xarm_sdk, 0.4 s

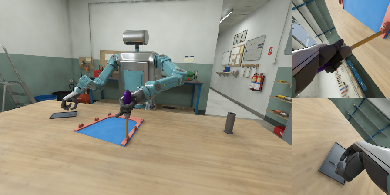R 625 -213 32, 7 5 -100, 64 -77 1, 0, tips 18 37 106, 19 58 108, 7 43 74. L 768 319 160, 88 32 -35, -34 94 1, 0, tips 64 -96 79, 21 -30 76, 5 -27 63. Base. Camera 1187 598 353, -89 -40 -24, -42 91 4
right.set_servo_cartesian([625.3, -212.7, 31.7, 179.4, -4.9, 40.1])
right.set_gripper_position(0)
right.move_thumb(17.5, 37.0, 106.3)
right.move_index(18.6, 57.6, 108.0)
right.move_middle(6.5, 43.1, 74.4)
left.set_servo_cartesian([767.9, 318.8, 159.6, 178.0, 69.3, -162.1])
left.set_gripper_position(0)
left.move_thumb(64.0, -96.5, 79.1)
left.move_index(20.9, -29.6, 75.7)
left.move_middle(5.1, -26.8, 62.7)
base.move(0.0, 0.0, 0.0)

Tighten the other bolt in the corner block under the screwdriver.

right.set_servo_cartesian([625.8, -212.6, 31.5, 179.4, -4.9, 40.1])
right.move_thumb(17.2, 36.5, 105.9)
right.move_index(18.1, 57.6, 107.5)
right.move_middle(6.5, 43.2, 74.6)
left.set_servo_cartesian([767.9, 318.8, 151.7, 177.6, 69.5, -162.3])
left.set_gripper_position(4)
left.move_thumb(64.6, -95.4, 80.1)
left.move_index(21.5, -30.0, 67.1)
left.move_middle(5.5, -32.3, 57.4)
